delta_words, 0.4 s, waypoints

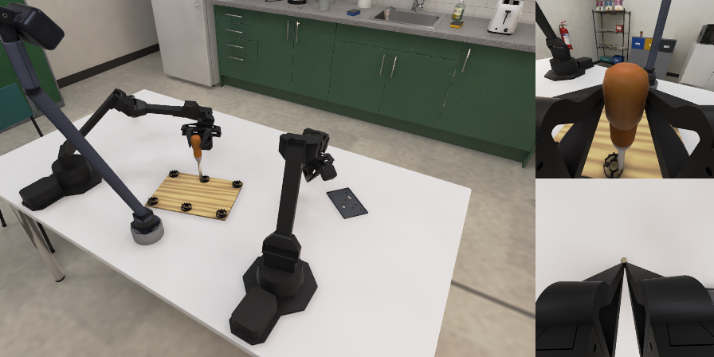R 157 817 1038, -12 99 11, 90 6 42, 2. L -262 699 1089, -10 12 -99, -99 1 10, 37. Camera 1633, 0 62 79, 100 0 0

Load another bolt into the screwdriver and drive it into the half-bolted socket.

R left 88 up 3 away 22 tipaway 5 ccw 13 tipleft 4 close 2 L up 4 tipaway 0 close 4
